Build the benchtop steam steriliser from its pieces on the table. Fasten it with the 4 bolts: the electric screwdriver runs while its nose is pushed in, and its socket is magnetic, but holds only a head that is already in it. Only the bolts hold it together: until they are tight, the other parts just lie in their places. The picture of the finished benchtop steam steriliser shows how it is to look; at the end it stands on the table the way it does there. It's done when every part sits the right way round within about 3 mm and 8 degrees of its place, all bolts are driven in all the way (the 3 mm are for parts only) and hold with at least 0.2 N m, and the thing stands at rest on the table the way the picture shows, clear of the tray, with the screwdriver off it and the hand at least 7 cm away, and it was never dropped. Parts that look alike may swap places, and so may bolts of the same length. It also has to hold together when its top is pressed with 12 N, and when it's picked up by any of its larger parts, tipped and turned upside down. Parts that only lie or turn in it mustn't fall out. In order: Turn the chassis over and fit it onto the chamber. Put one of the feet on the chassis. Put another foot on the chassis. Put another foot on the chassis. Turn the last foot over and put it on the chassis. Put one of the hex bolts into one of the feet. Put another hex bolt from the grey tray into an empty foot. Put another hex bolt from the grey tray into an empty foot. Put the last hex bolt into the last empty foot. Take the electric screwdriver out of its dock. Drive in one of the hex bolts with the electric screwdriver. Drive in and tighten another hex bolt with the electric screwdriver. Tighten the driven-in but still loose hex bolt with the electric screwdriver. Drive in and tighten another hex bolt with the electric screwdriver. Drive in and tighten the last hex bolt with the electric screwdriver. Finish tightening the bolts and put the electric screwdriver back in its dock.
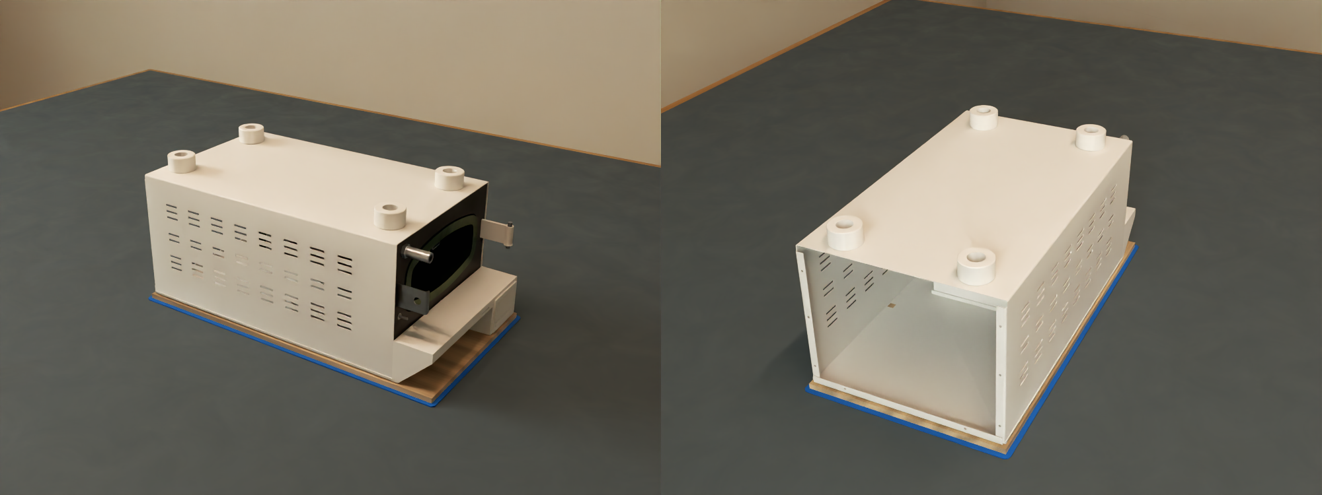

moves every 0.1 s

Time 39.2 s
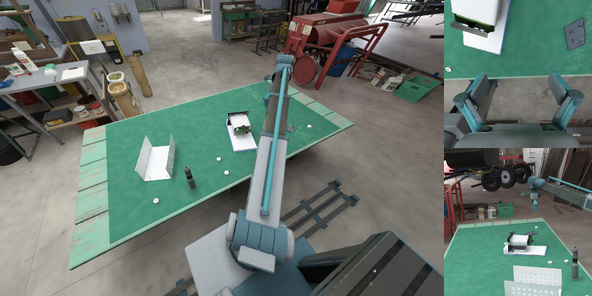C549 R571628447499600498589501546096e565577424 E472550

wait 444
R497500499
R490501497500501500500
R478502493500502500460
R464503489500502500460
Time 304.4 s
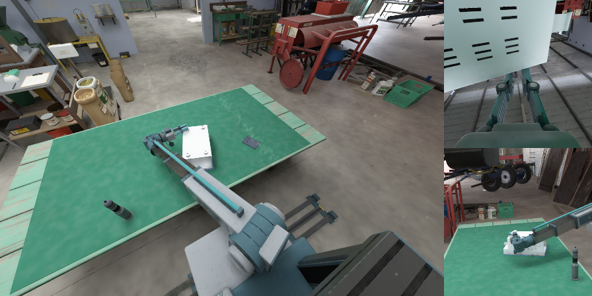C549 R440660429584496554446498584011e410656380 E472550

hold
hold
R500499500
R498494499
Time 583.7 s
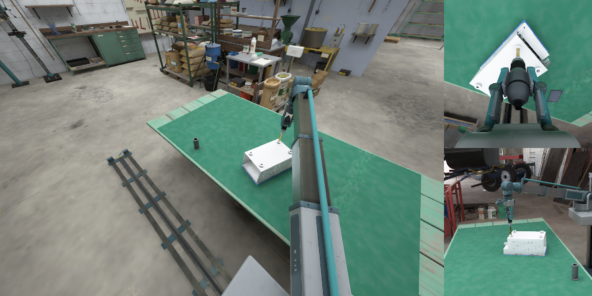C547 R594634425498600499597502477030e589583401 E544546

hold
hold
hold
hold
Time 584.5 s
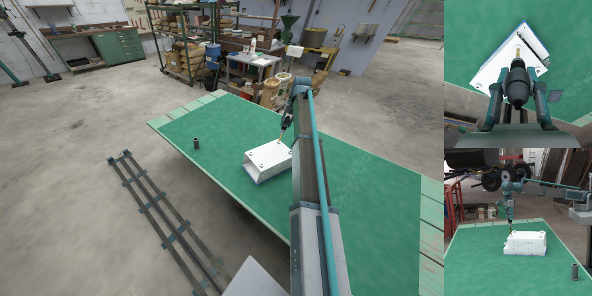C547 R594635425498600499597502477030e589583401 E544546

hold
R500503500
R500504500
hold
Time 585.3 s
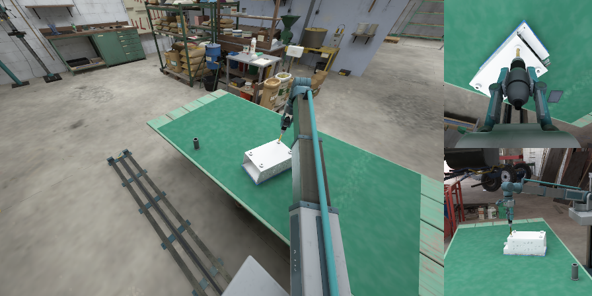C547 R594635425498600499597502477030e589584401 E544546

hold
R500504500
hold
hold
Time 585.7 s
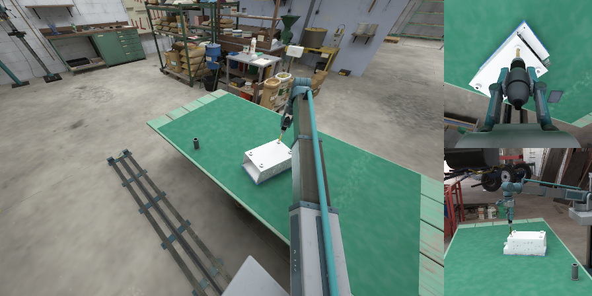C547 R594635425498600499597502477030e589584401 E544546

R500504500
hold
R500505500
hold
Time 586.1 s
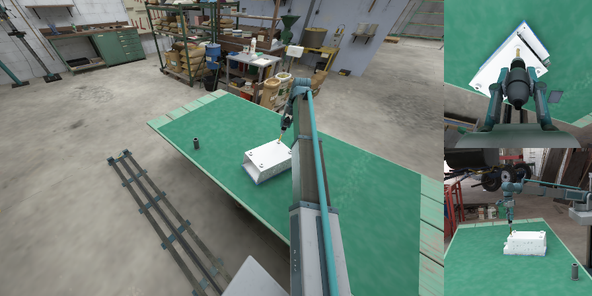C547 R594636425498600499597502477030e589584401 E544546

hold
hold
hold
R500505501
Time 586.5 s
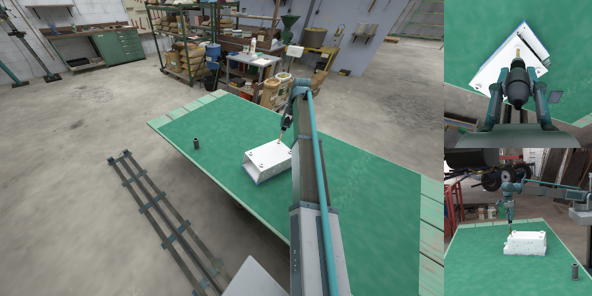C547 R594636425498600499597502477030e589584401 E544546

hold
hold
hold
hold
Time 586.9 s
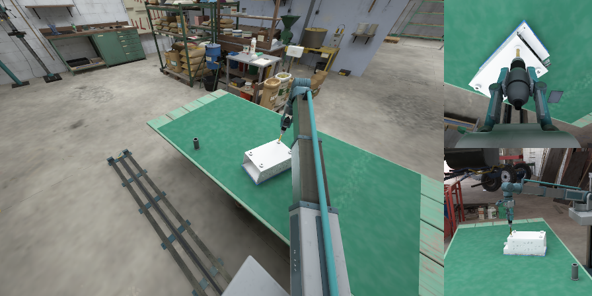C547 R594636425498600499597502477030e589584401 E544546

R500505500
hold
hold
hold
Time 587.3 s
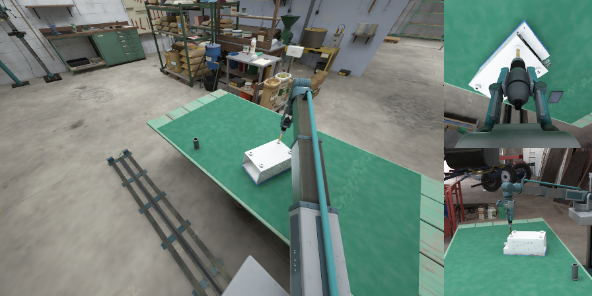C547 R594636425498600499597502477030e589584401 E544546

hold
hold
hold
hold
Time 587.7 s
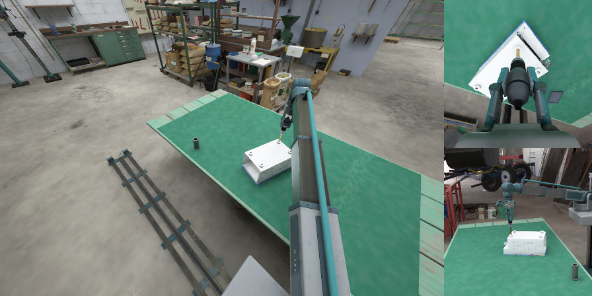C547 R594636425498600499597502477030e589584401 E544546

hold
hold
hold
hold
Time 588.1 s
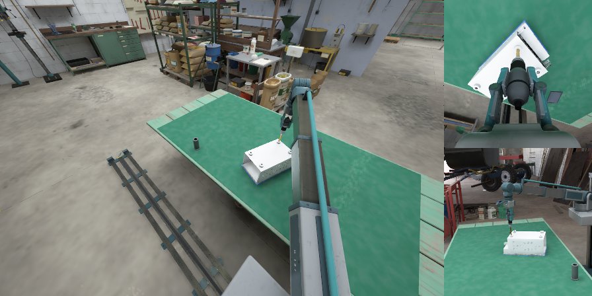C547 R594636425498600499598502478030e589584401 E544546

hold
hold
hold
R500505500
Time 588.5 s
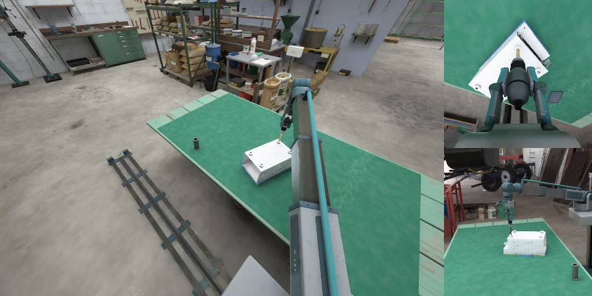C547 R594636425498600499597502477030e589584401 E544546

hold
hold
hold
hold
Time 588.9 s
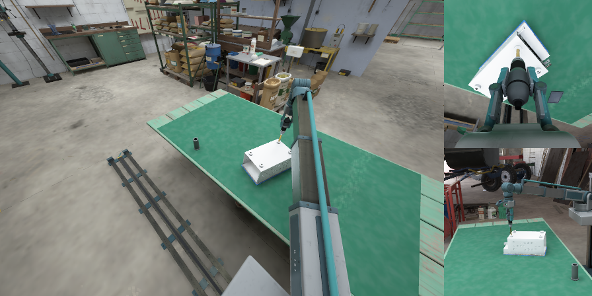C547 R594636425498600499597502477030e589585401 E544546

hold
hold
hold
hold
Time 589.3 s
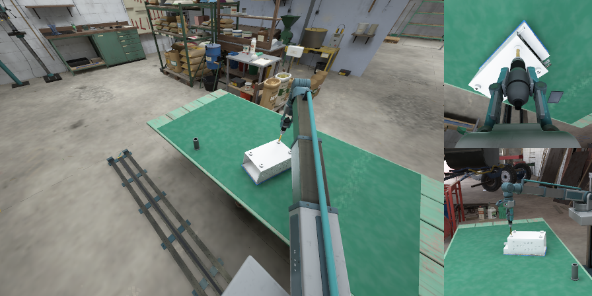C547 R594636425498600499597502477030e589585401 E544546

hold
hold
R500503501
R500502501
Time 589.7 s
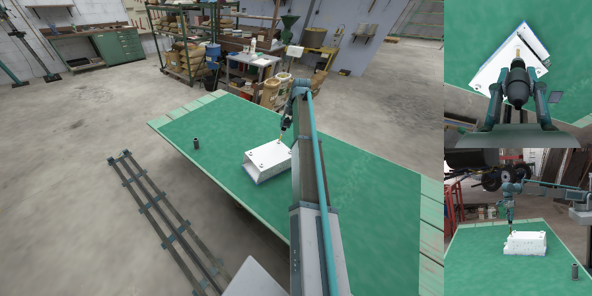C547 R594636425498600499597502477030e589585401 E544546

hold
hold
hold
hold
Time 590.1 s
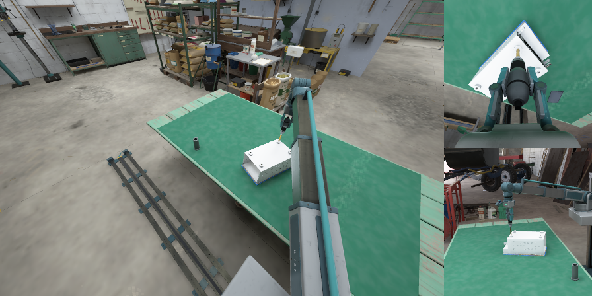C547 R594636425498600499597502477030e589584401 E544546

hold
hold
R500502500
R500498500
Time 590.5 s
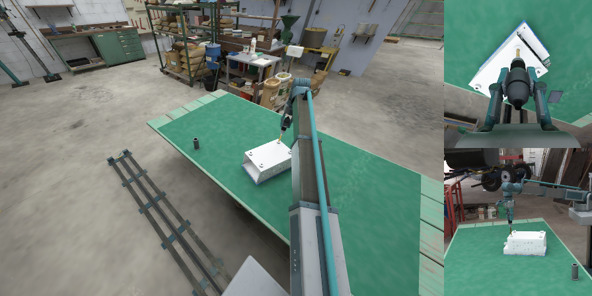C547 R594636425498600499597502477030e589584401 E544546

R501495500
R501492501
R501487502
R501484505
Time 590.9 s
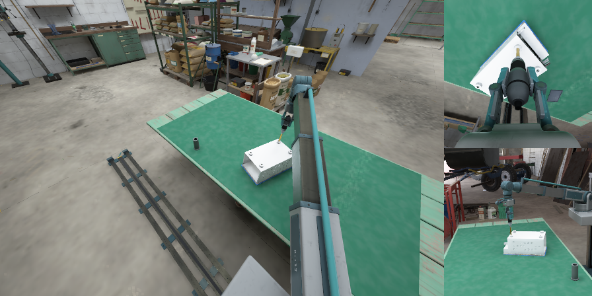C547 R595633426498600499597502477030e590582402 E544546

R501487506
hold
hold
hold
hold
hold
R500499500
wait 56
R499498498
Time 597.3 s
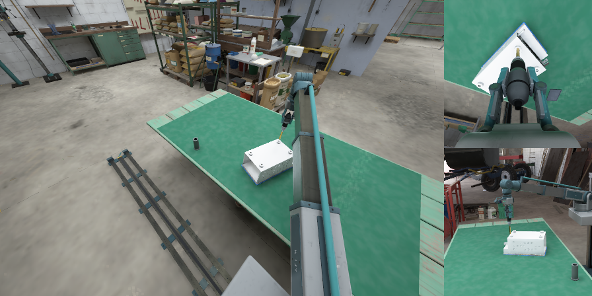C547 R595631427498600499597502477030e590579403 E544546

R495495493500502500500
R488492483500504500500
R479490471500506500500
R471490460500508500500
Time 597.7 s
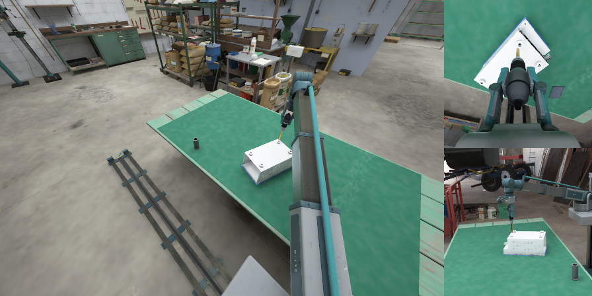C547 R591629422498600499596502473030e587578398 E544546

R464491453500509500500
R461493449500510500500
R460496447500511500500
R461497446500511500500
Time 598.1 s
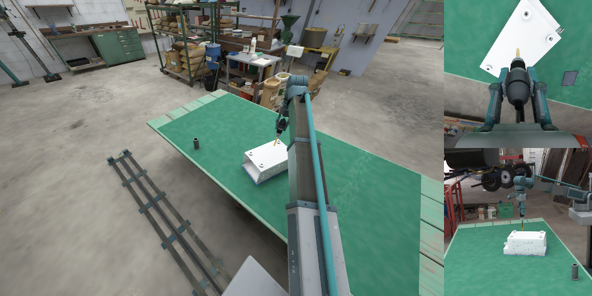C547 R580626407498600500593502463030e575576381 E544546

R461498447500511500500
R462500449499511500500
R463503452499510500500
R469506459500508500500
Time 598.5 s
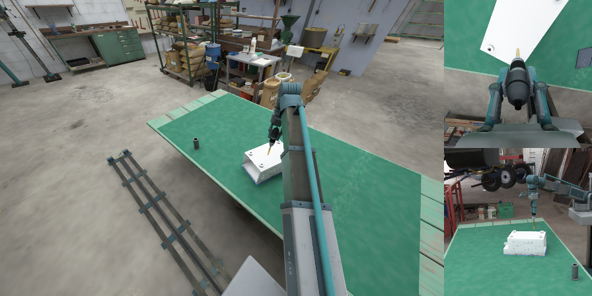C547 R565626386499600500586501450030e563577362 E544546

R477508470500506500500
R486508482500504500500
hold
hold
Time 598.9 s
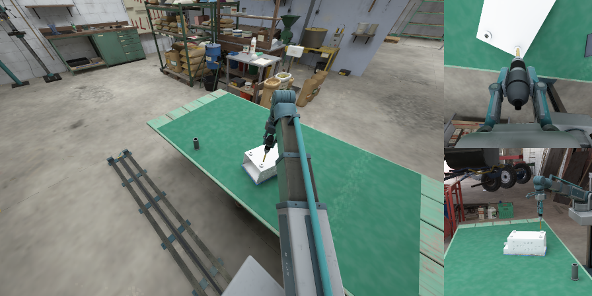C547 R559629378499600500583501445030e557580354 E544546

hold
R500500500
hold
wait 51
R499499499
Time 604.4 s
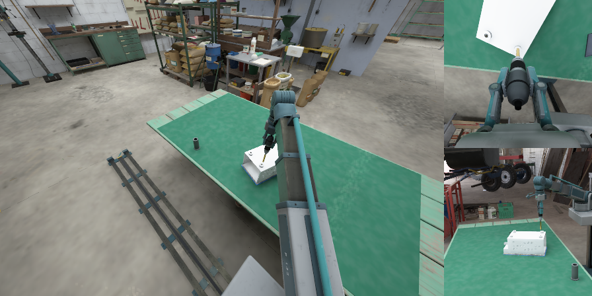C547 R559629378499600500583501445030e557580354 E544546

R498500498500501500500
R497501497
R496501497500502500500
R497502497500502500500
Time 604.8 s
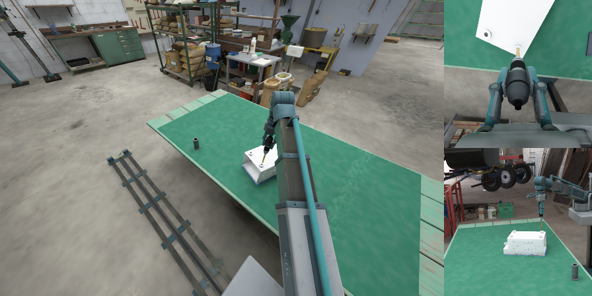C547 R558630377499600500583501444030e556581353 E544546

R497503498500502500500
R498504499500502500500
R498504499500502500500
hold
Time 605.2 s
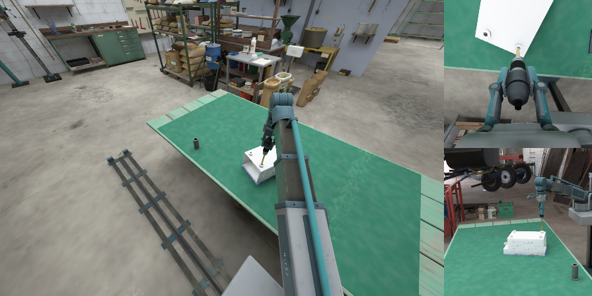C547 R557631377499600500581501441030e555582353 E544546

hold
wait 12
R500501500
R500502499501500500500
hold
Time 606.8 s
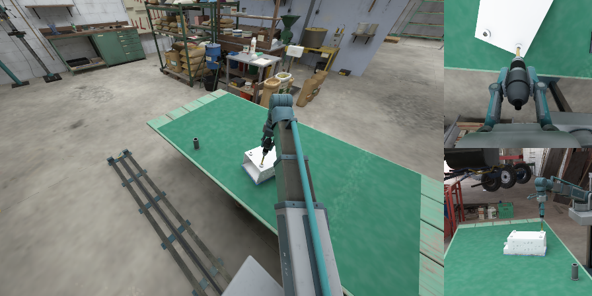C547 R557632377499600500581501441030e555583352 E544546

hold
hold
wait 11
R499499500500500499500
hold
